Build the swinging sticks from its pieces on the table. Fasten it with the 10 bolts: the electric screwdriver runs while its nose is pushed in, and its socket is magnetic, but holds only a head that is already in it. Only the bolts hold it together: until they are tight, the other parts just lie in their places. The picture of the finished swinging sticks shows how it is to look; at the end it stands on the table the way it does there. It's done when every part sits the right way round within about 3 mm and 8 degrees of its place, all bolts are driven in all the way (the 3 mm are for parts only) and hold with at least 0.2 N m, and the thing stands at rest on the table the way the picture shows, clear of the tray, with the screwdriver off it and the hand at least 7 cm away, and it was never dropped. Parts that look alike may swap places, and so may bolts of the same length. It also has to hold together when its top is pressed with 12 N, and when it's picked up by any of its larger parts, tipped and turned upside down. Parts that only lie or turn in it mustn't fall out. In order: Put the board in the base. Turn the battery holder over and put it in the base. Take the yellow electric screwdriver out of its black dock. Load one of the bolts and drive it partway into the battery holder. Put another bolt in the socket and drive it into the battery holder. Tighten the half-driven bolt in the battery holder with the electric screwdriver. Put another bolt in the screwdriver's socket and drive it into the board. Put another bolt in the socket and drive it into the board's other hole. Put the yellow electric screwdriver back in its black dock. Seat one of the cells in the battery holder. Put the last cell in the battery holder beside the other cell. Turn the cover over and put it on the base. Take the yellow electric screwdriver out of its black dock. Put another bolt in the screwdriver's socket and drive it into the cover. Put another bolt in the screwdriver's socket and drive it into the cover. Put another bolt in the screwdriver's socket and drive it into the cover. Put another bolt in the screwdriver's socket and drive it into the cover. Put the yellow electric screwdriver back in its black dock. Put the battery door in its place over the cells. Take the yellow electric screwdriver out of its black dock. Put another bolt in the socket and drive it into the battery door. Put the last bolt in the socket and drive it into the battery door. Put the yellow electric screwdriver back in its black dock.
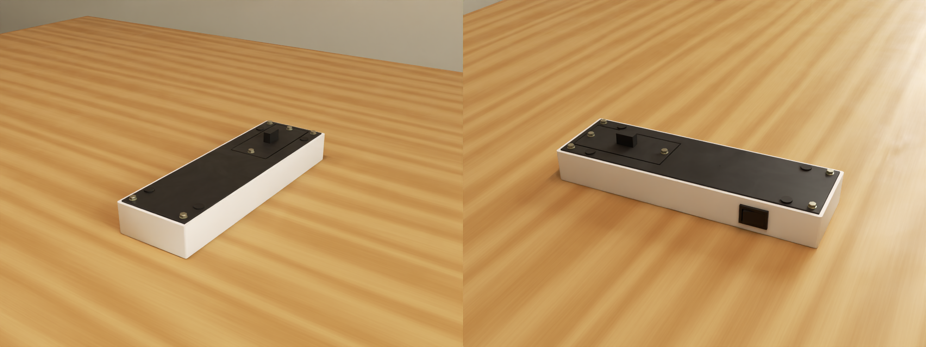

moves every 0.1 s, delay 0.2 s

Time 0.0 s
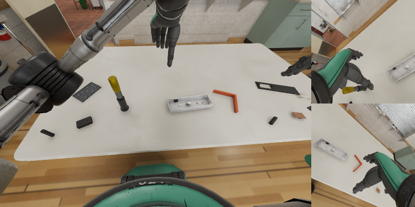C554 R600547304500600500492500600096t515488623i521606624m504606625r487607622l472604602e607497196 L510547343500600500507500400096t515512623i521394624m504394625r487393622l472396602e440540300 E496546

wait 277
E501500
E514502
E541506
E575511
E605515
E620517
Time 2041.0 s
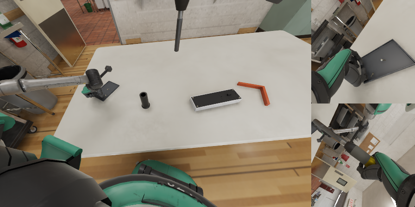C555 R499494326442508581419507441000t535561604i519535571m505535571r491530566l479529564e597534259 L403619348495600502590505457003t518466606i518439608m506457574r490460566l479461560e379535277 E520546

L499497500t500499500i500501500
L498502500499500499500t500497499i500503499m500500499r500500499l500500499
L498503499t501494497i501506497m500500497r500500497l501500497
Ri501509486 Lt500493497i501506497m500500497
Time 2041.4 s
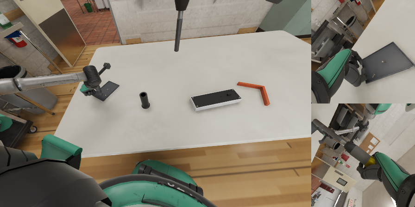C555 R499494326442508581419507441000t535561604i520535571m505535571r491530566l479529564e597534259 L403616349496600502590505457003t518466606i518440608m506457574r490460566l479461560e378534276 E520546

Lt500495498m500500497r500500497l501499497
L500500500t499504503i499497503m500500502r500500502l500500502
Lm500500502r500500502l500500502
Li499496502
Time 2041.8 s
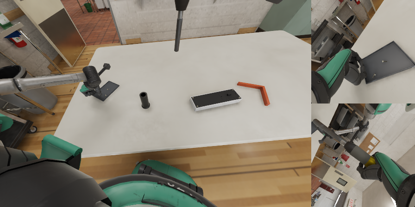C555 R499494326442508581419507441000t535561604i520535571m505535571r491530566l479529564e597534259 L403616348496600501590504457000t518459603i519445605m506457570r490460563l479460557e378534276 E520546

Lm500499502r500500501l500500501
Lt500501500
hold
Rr498513487
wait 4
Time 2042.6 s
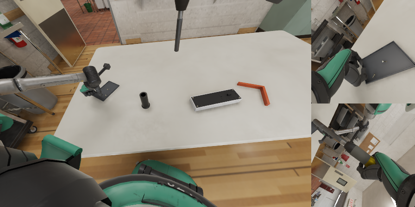C555 R499494326442508581419507441000t535561604i520535571m506535571r491530566l479529564e597534259 L403617349496600501590504457002t517465606i518441608m506456574r490460566l479461559e378534276 E520546

hold
hold
hold
Rr499512486
hold
hold
hold
hold
hold
hold
Ri500509486
Rr498512486
hold
hold
Ri501509486
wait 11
Ri502509486m500510483
hold
hold
hold
hold
Ri501509486
hold
hold
hold
hold
hold
hold
Rm499510483
hold
Rr499512485
hold
hold
hold
hold
Rr498512486
hold
hold
hold
hold
hold
hold
hold
hold
Ri500509486
hold
hold
L500499503
Ri501509486 L499498509500502500500
L497497518500504500500
L496496527500507500500
L496494534501509500500
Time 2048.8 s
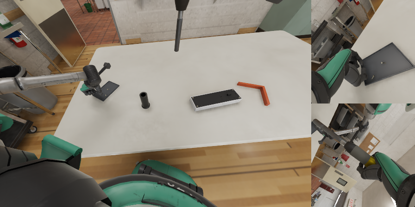C555 R499494326442508581419507441000t535561604i519535571m506535571r491530566l479529564e597534259 L402616351496600501590504456002t517465606i518441608m506456574r490460566l479461559e378534277 E520546

L496493537501511500500
L498494533501512500500
L501495528500514500500
L505498518500514500500
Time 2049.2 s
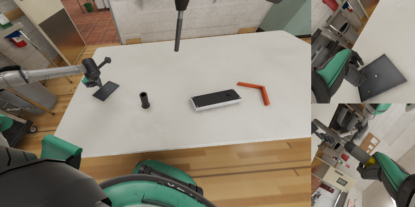C555 R499494326442508581419507442000t535561604i519535571m506535571r491530566l479529564e597534259 L401614365497600502583504444002t517465606i518441608m506456574r490460566l479461559e381534281 E520546

L508501509501514500500
L512505497501514500500
L514506488501514500500
Rm499510483 L515506481500513500500
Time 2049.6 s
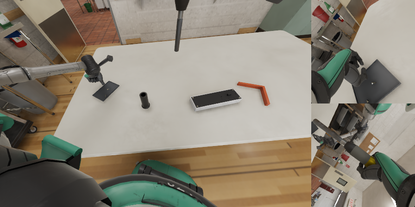C555 R499494326442508581419507442000t535561604i519535571m506535571r491530566l479529564e597534259 L403614371497600502571504429002t517465606i518441608m506456574r490460566l479461559e382534283 E520546

L515505480500511500500
Ri502509486 L511504483500507500500
L507503488500504499500
Rr499513487 L504501493500502499500
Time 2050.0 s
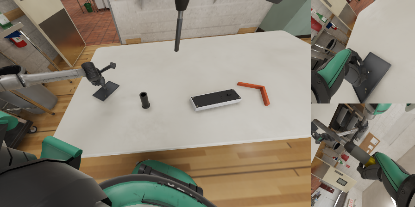C555 R499494326442508581419507441000t535561604i519535571m505535571r491530566l479529564e597534259 L409617364497600503558504418002t517465606i518441608m506456574r490460566l479461559e379534279 E520546

L501500497
hold
Ri501509486
Rr498512486
hold
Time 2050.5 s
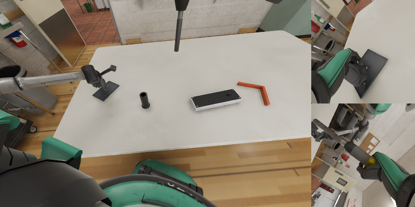C555 R499494326442508581419507441000t535561604i520535571m505535571r491531566l479529564e597534259 L411617362498600503556503417002t517465606i518441608m506456574r490460566l479461559e378534277 E520546

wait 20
Rl500510483
L501501500500501500500
L502502501500504500500
L504505502500506500500
Ri500509486 L505508503500507500500
L505509502500506500500
L503507501500504500500
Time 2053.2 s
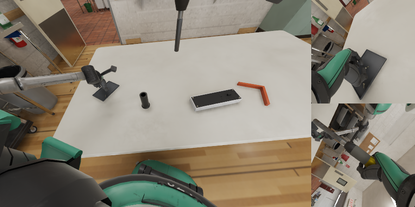C555 R499494326442508581419507441000t535561604i520535571m505535571r491531566l479529564e597534259 L411618362498600503552503415002t517465606i518441608m506456574r490460566l479461559e378535277 E520546

L501504501
Ri501509486l499509483 L500502500
hold
hold
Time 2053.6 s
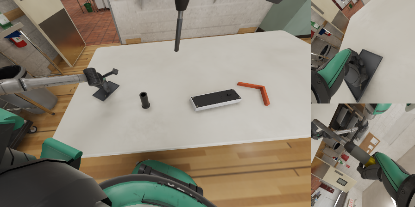C555 R499494326442508581419507441000t535561604i519535571m505535571r491531566l479529564e597534259 L413621363498600503547503412002t517465606i518441608m506456574r490460566l479461559e379535278 E520546

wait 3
L500500500
L500501500
L500502499
L500502499
L500502499
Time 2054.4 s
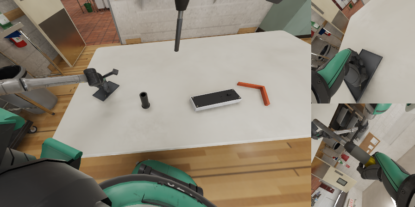C555 R499494326442508581419507441000t535561604i519535571m505535571r491530566l478529564e597534259 L413622363499600503547503412002t517465606i518441608m506456574r490460566l479461559e379535278 E520546

Ri502509486 L500502500
L500500500
hold
hold
hold
